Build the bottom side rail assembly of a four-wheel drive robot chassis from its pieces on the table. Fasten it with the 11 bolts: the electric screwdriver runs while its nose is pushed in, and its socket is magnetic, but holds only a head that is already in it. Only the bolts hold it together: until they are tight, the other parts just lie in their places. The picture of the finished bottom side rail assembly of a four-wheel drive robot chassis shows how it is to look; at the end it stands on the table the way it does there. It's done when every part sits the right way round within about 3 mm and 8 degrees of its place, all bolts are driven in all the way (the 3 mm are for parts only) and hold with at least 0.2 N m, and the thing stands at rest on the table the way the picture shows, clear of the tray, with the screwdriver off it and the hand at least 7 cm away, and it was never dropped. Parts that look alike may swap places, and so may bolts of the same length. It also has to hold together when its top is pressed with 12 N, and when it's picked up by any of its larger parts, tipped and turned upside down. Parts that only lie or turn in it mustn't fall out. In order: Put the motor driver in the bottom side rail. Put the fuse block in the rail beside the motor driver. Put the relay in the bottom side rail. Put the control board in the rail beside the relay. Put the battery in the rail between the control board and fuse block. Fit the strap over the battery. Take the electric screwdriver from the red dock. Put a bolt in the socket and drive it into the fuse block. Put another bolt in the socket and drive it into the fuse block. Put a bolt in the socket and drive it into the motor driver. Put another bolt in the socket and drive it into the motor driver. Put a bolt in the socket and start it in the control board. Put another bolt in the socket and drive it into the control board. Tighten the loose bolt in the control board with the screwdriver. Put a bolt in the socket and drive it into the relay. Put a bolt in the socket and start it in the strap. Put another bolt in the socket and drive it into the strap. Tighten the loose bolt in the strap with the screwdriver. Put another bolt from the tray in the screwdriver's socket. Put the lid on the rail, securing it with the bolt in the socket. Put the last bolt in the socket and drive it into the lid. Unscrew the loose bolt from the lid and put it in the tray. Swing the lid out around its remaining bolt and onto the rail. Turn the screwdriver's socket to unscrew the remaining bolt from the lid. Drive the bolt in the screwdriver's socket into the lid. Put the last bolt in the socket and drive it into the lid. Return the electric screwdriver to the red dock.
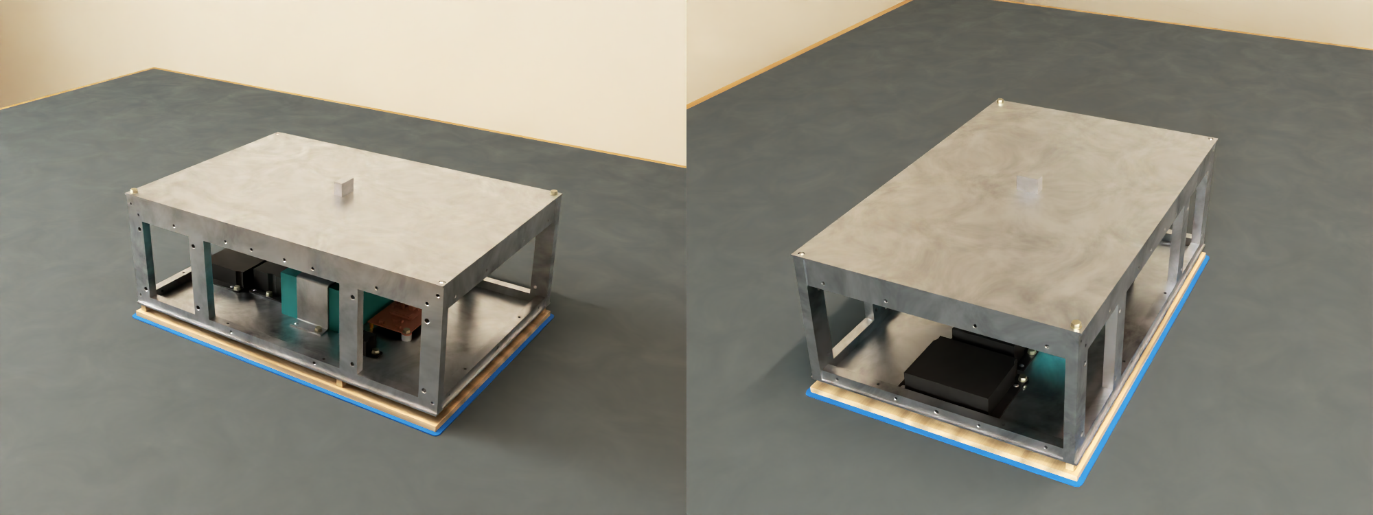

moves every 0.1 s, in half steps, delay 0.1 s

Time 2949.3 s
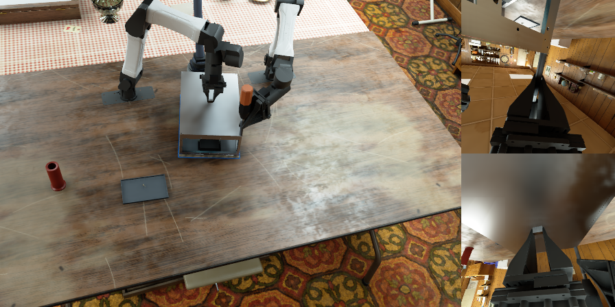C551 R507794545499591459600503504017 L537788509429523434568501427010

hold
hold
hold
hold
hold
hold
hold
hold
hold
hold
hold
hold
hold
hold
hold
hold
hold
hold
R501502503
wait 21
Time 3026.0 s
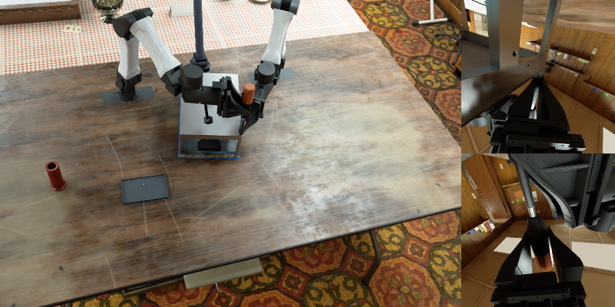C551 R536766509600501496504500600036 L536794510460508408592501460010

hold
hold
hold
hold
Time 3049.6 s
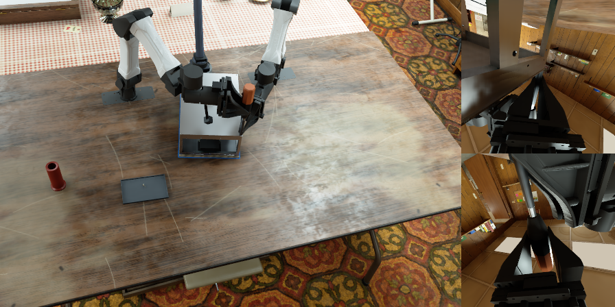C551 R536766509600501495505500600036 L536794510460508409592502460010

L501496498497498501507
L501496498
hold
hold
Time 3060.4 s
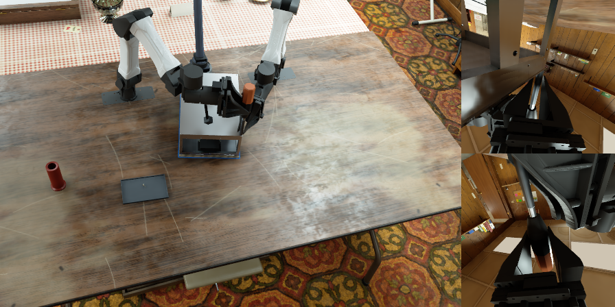C551 R536766509600501496504500600036 L536794510460508409591501460017

L500504500499530497500
L498504499499538497500
L498504499499544497500
L498504499499544497500
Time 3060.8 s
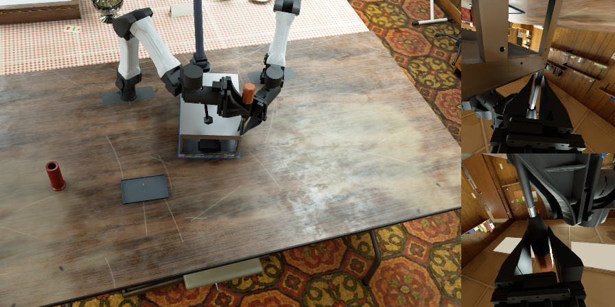C551 R536766509600501496504500600036 L537794510442507419582501442017

L498504499500542496500
L498504499500542496500
L496504500499542497500
L496504500501540498500
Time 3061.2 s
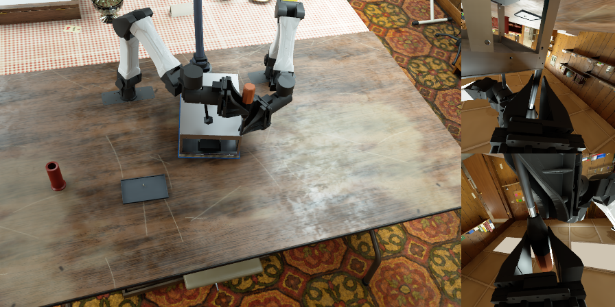C551 R536766509600501496504500600036 L537794509422508438562500422017

L497504501501534498500
L499504502501524498500
hold
hold
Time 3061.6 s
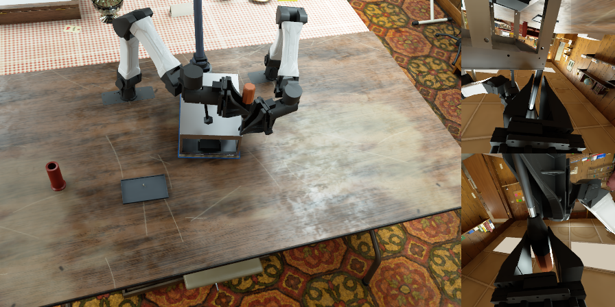C551 R536766509600501496504501600036 L537794509411508454546500411017

L500502500500502500500
L500502500500502500483
hold
hold
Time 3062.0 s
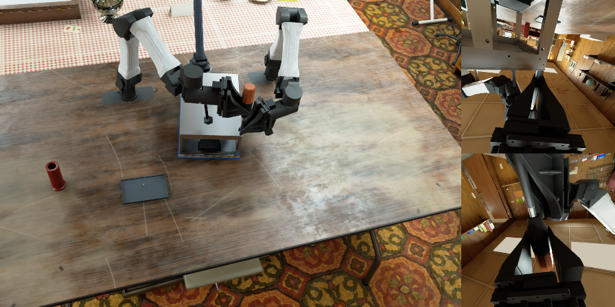C551 R536766509600501496504500600036 L536794509411508456544500410011

hold
hold
hold
hold
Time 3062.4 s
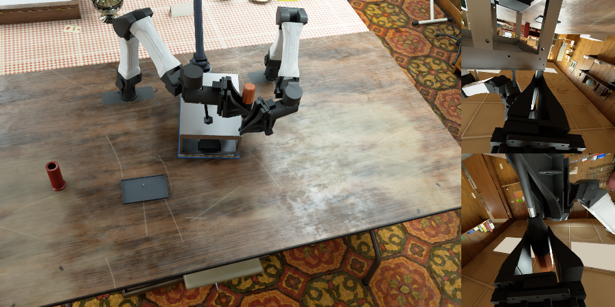C551 R536766509600501496504500600036 L536794509411508456544500410011

hold
L503500499500496500500
L503500499500490500500
L503500499500480500500
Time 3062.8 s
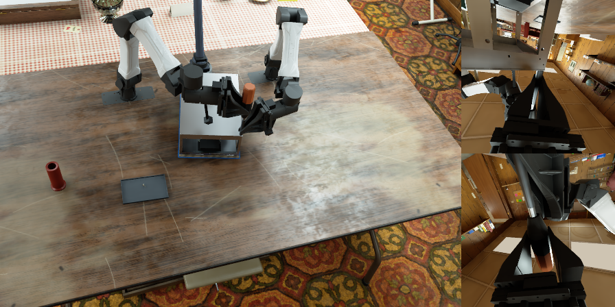C551 R537766509600501496504501600036 L536794509411507455545500411011

L504500497502470501500
L505500498501462503500
L505500498501458503500
L505500498501456503500
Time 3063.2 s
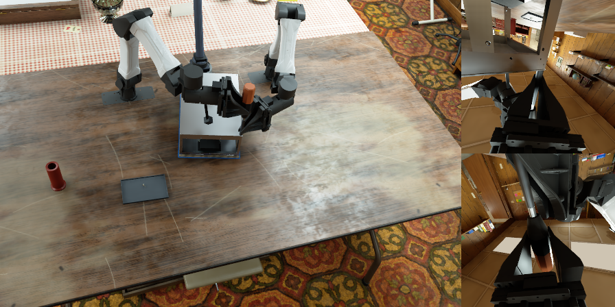C551 R537766509600501496504501600036 L536794509421507439562500421011

L505498498503456504500
L507498499503456504500
L504498500503456504500
L504498500501458503500
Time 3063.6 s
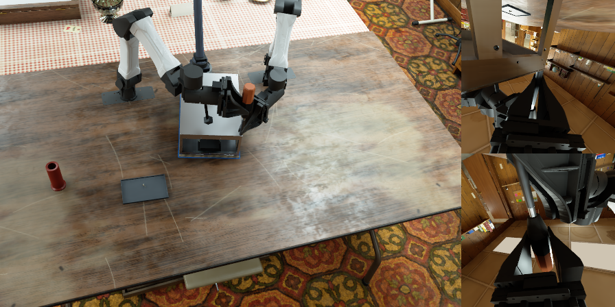C551 R537766509600501496504500600036 L536794509441508419581501441011

L504496502501464503500
L502498501501474503500
L500498500500486500500
hold
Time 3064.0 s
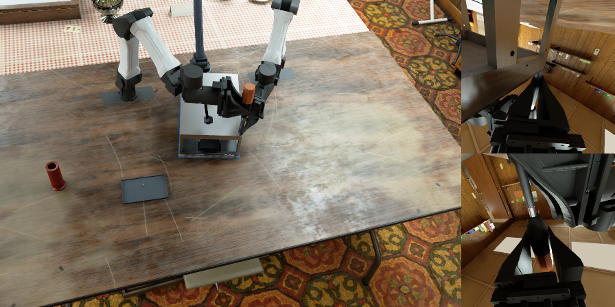C551 R537766509600501495505500600036 L536794510459508409591501459011

hold
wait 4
L502498501500500500515
L500498500500500500507
hold
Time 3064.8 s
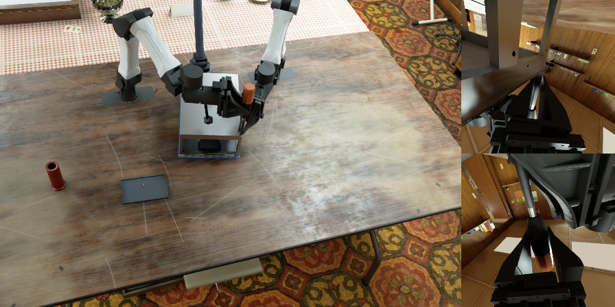C551 R537766509600501495505500600036 L536794510461508408592501460025

hold
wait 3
L500498500500506500500
L500500500498516499500
L498502499499528497500
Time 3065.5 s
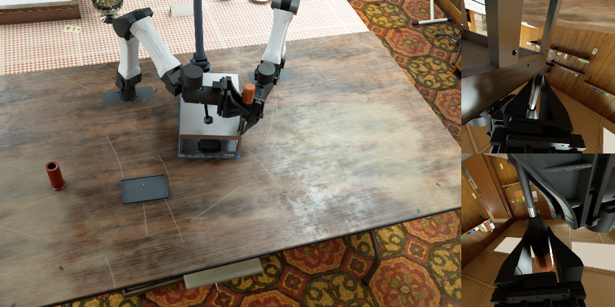C551 R537766509600501495505500600036 L536794510459508409591501459018

L499504497499538497500
L498502499499542497500
L499504502499544497500
L500506500499542497500
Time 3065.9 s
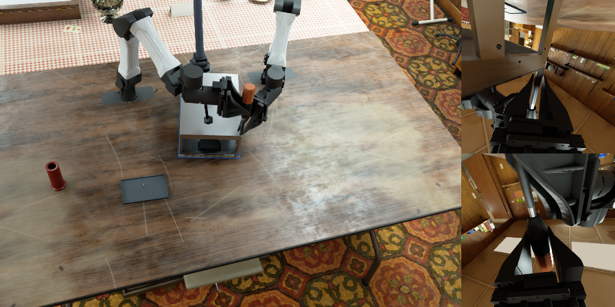C551 R537766509600501495505500600036 L537794509441507420580501441018

L497508501500542496500
L497506501502542496500
L497506501501540498500
L497506501501534498500
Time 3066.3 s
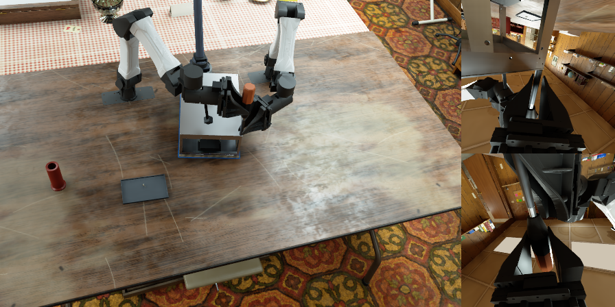C551 R537766509600501495505500600036 L537794509421508439561500421018

L497506501501526498500
L500504500501516498500
L500502500
L500500500500502500500
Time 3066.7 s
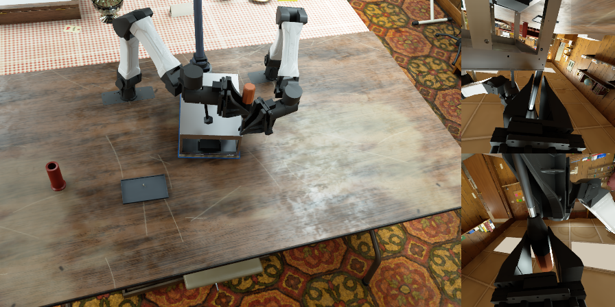C551 R537766509600501496504500600036 L537795509411508455546500411018

L500502500500500500483
hold
hold
hold
